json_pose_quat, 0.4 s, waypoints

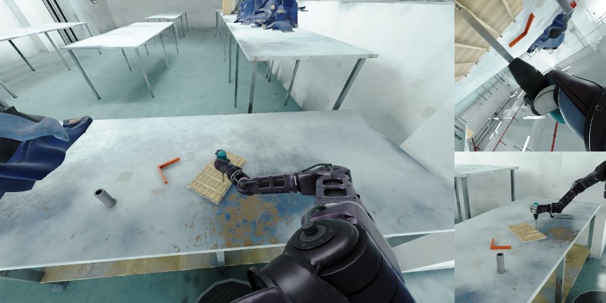R 541 -308 185, 82 -57 2, 57 82 -8, 0, tips 14 38 101, 17 44 103, 4 39 102, -10 43 102, -23 50 91. Base. Head -34 44. Camera 117 -48 694, 59 -40 -70, -56 -83 0
{"arm": {"position": [0.541, -0.308, 0.185], "rotation": [0.674, 0.184, 0.674, -0.240], "gripper": 0.000, "thumb": [0.014, 0.038, 0.101], "index": [0.017, 0.044, 0.103], "middle": [0.004, 0.039, 0.102], "ring": [-0.010, 0.043, 0.102], "little": [-0.023, 0.050, 0.091]}, "base": [0.000, 0.000, 0.000], "head": [-0.594, 0.776]}

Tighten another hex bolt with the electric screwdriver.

{"arm": {"position": [0.541, -0.308, 0.182], "rotation": [0.674, 0.183, 0.675, -0.240], "thumb": [0.016, 0.055, 0.093], "index": [0.017, 0.027, 0.094], "middle": [0.004, 0.038, 0.101], "ring": [-0.010, 0.044, 0.102]}}
